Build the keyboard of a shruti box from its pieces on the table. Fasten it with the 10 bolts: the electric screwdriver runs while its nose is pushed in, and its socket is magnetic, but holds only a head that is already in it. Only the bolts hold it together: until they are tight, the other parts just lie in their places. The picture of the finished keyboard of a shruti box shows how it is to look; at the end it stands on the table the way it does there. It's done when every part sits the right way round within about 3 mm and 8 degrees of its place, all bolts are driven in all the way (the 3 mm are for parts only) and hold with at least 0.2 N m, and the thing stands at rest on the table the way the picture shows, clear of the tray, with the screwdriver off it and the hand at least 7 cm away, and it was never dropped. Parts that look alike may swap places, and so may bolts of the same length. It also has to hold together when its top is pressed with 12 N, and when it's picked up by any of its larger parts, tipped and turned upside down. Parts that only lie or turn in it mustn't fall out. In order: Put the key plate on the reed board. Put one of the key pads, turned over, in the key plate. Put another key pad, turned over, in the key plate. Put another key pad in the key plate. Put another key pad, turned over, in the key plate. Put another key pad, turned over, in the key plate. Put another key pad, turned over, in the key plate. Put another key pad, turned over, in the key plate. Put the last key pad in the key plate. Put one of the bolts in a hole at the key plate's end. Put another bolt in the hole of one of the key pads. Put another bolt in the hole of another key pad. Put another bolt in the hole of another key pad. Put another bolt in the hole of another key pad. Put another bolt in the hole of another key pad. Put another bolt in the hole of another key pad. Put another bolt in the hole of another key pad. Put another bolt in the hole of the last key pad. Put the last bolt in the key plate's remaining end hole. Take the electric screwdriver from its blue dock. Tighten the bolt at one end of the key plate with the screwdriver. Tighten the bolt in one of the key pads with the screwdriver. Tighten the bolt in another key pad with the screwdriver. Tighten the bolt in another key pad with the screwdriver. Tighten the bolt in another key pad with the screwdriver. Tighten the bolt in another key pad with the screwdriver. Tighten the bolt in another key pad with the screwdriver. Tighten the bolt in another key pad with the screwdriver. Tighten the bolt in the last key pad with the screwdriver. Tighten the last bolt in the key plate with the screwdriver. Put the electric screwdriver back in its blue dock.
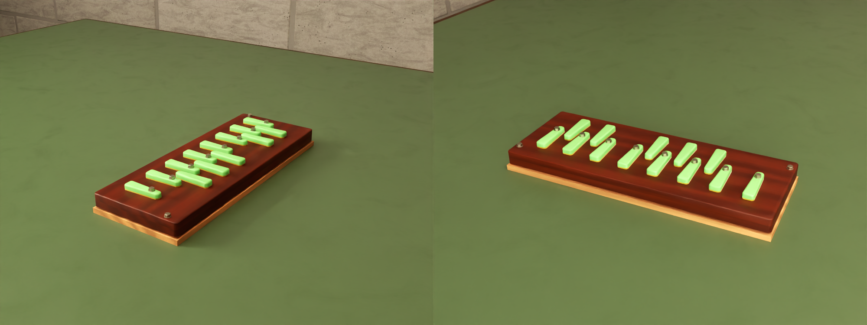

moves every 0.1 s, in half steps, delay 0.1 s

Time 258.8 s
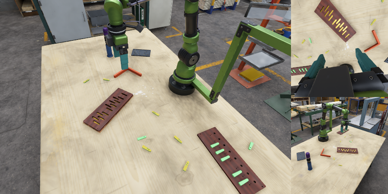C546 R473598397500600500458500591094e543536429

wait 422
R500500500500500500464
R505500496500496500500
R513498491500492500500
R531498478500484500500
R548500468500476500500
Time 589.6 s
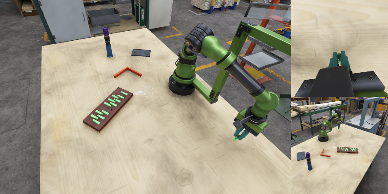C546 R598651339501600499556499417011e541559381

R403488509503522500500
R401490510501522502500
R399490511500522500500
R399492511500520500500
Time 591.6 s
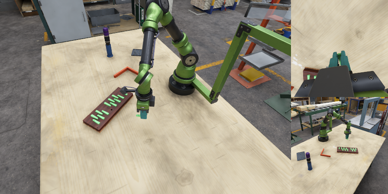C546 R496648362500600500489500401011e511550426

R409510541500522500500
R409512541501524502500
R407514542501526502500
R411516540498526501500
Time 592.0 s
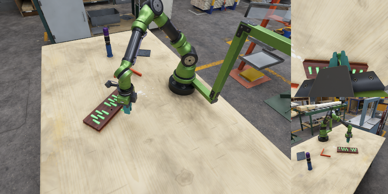C546 R476651371500600500472500404011e506554432

R417520538498526501500
R430522533500526500500
R444522525500522500500
R462520515501516502500
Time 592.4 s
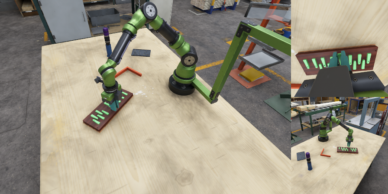C546 R459656379501600499453500412011e499561434

R479514508501510502500
R491508504
hold
hold
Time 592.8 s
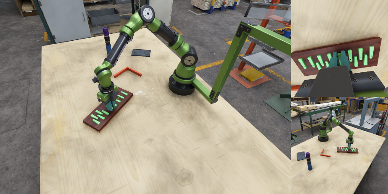C546 R456658381500600500449500414011e498562434

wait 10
R500502500
R500506500
R500508500
R500510500
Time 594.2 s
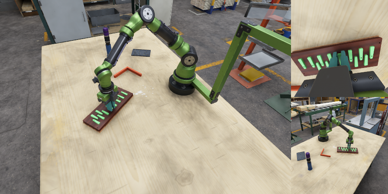C546 R456658381500600500449500414011e497563434

R500510500
R500508500
R500506500
hold
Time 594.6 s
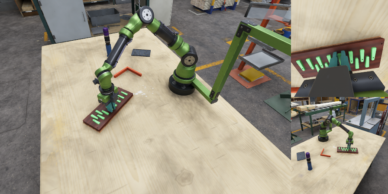C546 R456660381500600500449500414011e497563434

R500502500
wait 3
Re508490487
hold
hold
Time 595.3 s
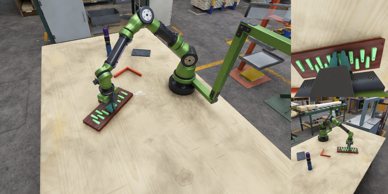C546 R456660381500600500449500414011e497563433

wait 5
R500502500500500500515
R500502500500500500508
hold
hold
hold
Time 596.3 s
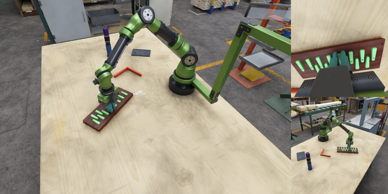C546 R456660381500600500449500414014e498562432

hold
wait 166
R500498500
R500492500
R500484503500502500500
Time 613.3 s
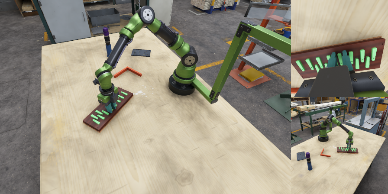C546 R456660381500600500449500414019e498562432

R501476512502506503493
R501468529506514508500
R500462552508522511500
R503462572511528515500
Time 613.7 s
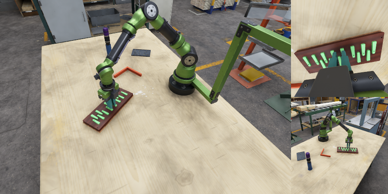C546 R456654387495600503441500419012e504556434

R503468586515532517500
R504476598516534515500
R505484603515532514500
R508488603515530511500
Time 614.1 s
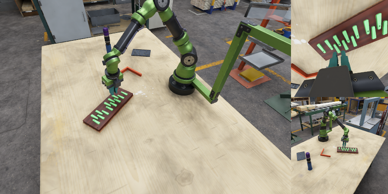C546 R457648407486598516424499435012e515547437

R511490603515528511500
R511494603517526510500
R511498603516526508500
R512498602516526508500
